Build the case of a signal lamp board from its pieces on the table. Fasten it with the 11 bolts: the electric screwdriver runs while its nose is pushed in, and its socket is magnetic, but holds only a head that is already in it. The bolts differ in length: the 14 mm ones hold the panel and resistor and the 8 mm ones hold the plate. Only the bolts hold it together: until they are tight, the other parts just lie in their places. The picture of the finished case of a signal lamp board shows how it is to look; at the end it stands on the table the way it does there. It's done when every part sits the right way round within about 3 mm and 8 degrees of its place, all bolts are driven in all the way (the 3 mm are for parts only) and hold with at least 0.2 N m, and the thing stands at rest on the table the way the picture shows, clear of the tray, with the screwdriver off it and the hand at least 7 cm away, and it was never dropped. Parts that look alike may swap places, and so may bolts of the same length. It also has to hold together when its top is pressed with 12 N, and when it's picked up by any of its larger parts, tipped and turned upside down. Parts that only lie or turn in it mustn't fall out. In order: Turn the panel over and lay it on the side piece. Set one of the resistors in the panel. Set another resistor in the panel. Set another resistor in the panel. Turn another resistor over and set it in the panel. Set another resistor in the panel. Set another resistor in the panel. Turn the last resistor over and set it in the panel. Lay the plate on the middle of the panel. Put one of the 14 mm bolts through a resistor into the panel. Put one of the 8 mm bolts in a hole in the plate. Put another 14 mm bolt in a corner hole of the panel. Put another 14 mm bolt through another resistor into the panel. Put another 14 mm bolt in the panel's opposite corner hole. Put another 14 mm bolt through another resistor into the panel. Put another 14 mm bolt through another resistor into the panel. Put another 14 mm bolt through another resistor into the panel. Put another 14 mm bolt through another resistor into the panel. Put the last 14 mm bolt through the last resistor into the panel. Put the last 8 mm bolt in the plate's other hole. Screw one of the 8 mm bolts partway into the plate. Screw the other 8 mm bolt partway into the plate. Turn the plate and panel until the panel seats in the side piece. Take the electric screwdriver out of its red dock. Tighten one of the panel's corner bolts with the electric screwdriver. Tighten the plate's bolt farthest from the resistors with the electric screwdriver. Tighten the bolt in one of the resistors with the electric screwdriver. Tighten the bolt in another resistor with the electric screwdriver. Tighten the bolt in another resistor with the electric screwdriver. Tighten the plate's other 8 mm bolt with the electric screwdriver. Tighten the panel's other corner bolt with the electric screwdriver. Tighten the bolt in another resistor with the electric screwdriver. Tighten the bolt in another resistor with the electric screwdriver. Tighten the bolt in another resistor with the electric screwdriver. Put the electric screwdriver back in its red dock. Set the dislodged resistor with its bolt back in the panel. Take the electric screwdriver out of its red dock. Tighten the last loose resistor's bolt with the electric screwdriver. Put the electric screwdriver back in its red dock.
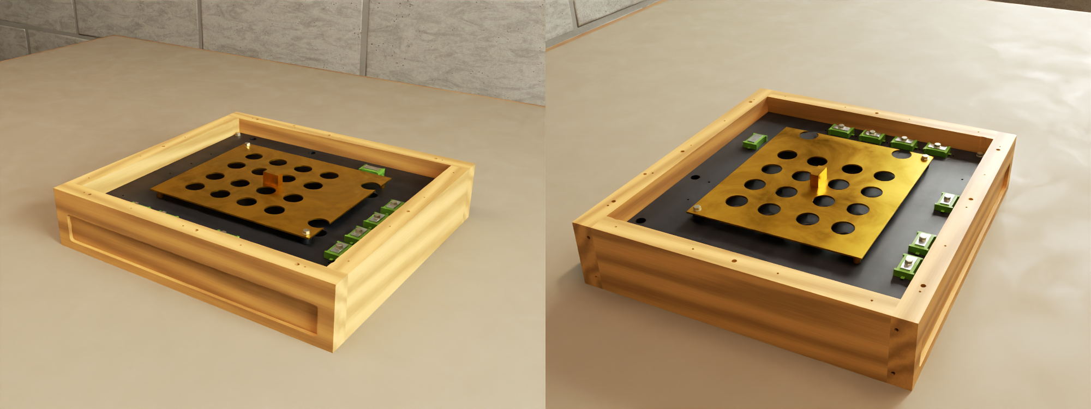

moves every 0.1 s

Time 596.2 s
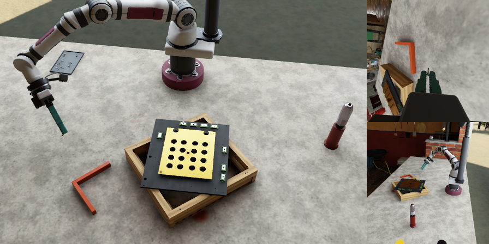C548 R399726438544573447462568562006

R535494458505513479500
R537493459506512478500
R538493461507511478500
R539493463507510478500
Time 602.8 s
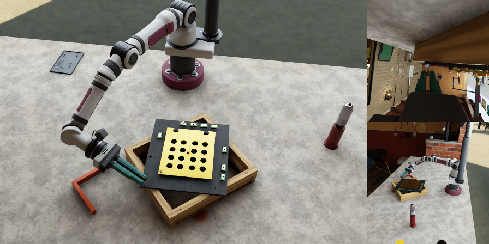C548 R467722390584529454548500588006

R499502500
R499502500
R499502500
R499503500
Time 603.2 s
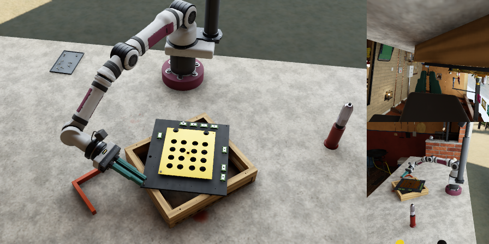C548 R466723390584529454548500588006

hold
R500502500
hold
R501501500
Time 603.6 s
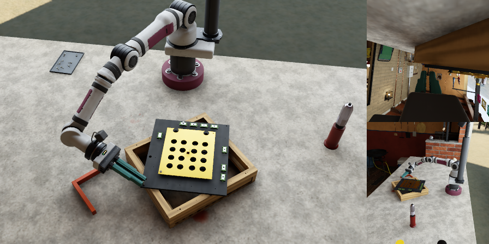C548 R466724390584529454548500588006

hold
R500501501
hold
hold
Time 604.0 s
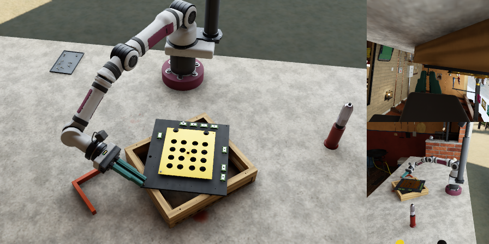C548 R466724390584529454548500588006

R500501499
hold
hold
hold
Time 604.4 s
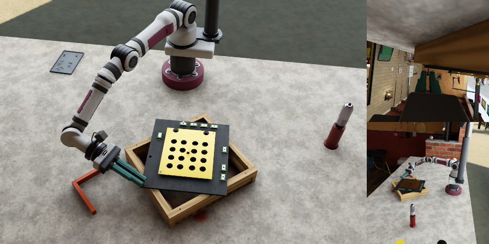C548 R466724390584529454548500588006

R500502500
R500503500
R500500500500500500500
hold
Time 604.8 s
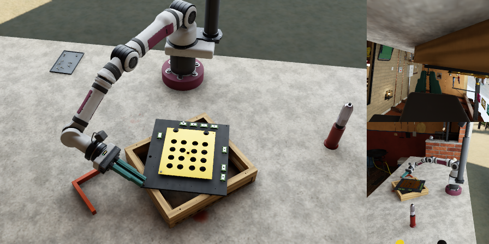C548 R466724390584528454548500588006

hold
hold
hold
hold
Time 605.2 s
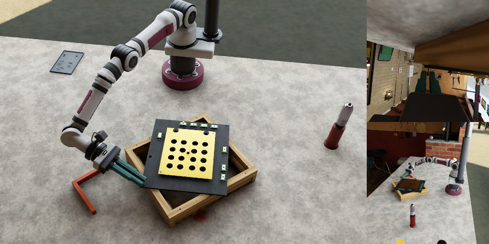C548 R466724390584529454548500588006

hold
hold
hold
hold
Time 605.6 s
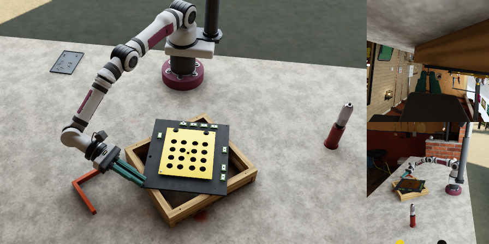C548 R466724390584529454548500588006

hold
hold
hold
hold
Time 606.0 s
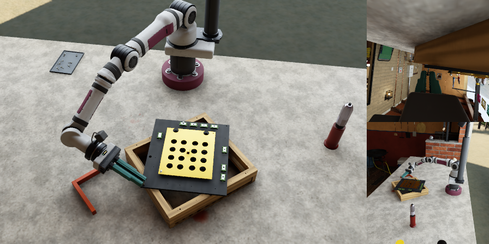C548 R466724390584529454548500588006

hold
hold
hold
hold
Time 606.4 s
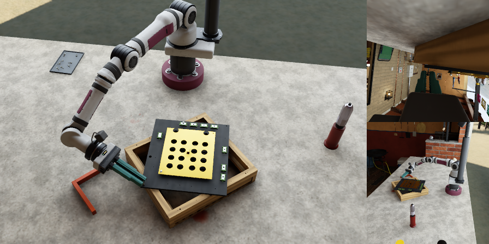C548 R466724390584529454548500588006

hold
hold
hold
hold
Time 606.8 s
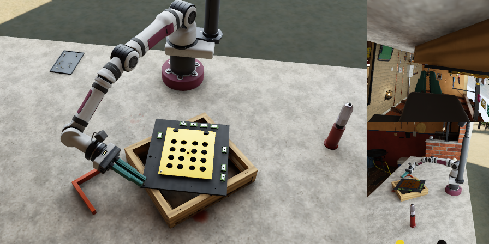C548 R466724390584529454548500588006

hold
hold
hold
hold
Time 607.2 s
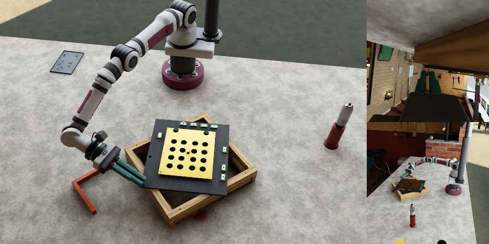C548 R466724390584529454548500588006

hold
hold
hold
hold
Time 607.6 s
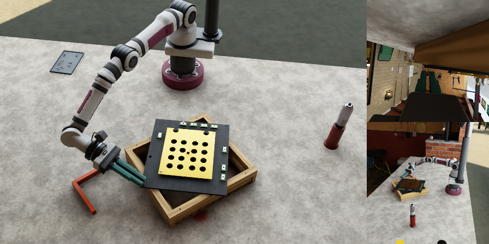C548 R466724390584529454548500588006

R500499499
R499498499
R500500500
hold
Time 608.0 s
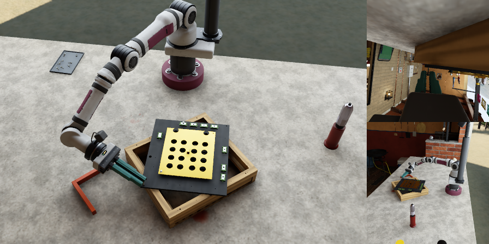C548 R466724390584529454548500588006

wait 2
R500501501
hold
R499501500
hold
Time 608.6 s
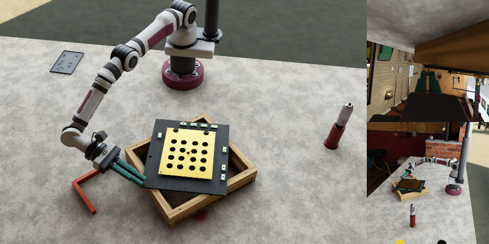C548 R466724390584529454548500588006

R500501499
hold
hold
R500502500
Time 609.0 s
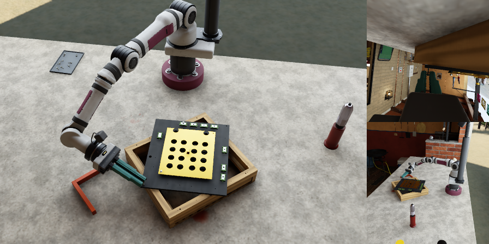C548 R466724390584528454548500588006

R500503500
R500500500
hold
hold
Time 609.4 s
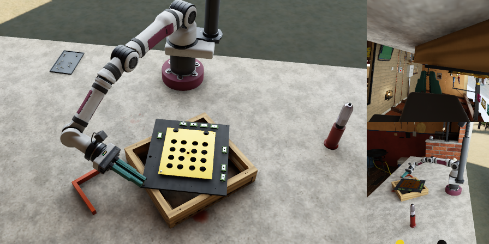C548 R466724390584529454548500588006

hold
hold
hold
hold
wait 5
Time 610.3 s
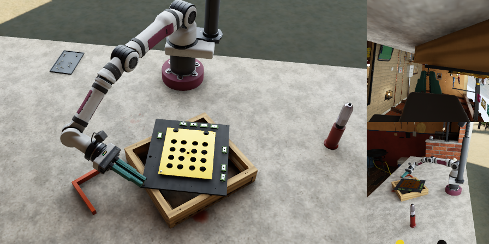C548 R466724390584529454548500588006

hold
hold
hold
hold
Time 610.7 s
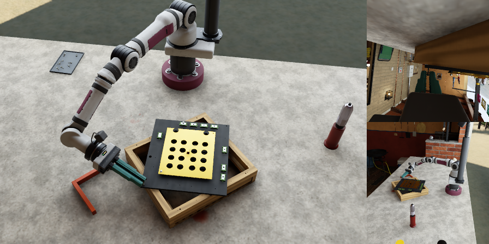C548 R466724390584529454548500588006

hold
hold
hold
hold
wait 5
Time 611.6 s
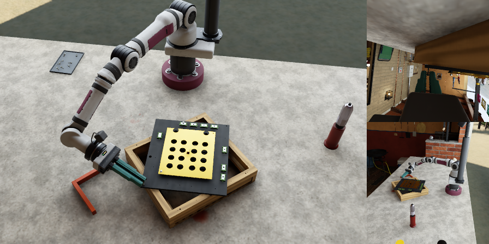C548 R466724390584529454548500588006

hold
hold
hold
hold
hold
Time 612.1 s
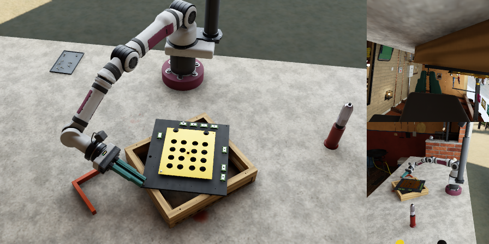C548 R466724390584529454548500588006

hold
hold
R500498500
hold
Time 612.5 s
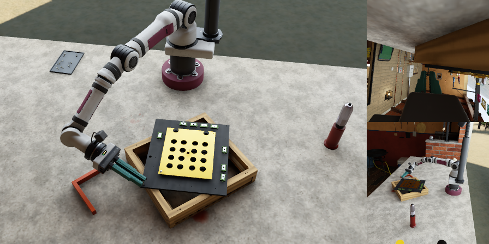C548 R466723390584529454548500588006

R500500500
hold
hold
hold
R500501501
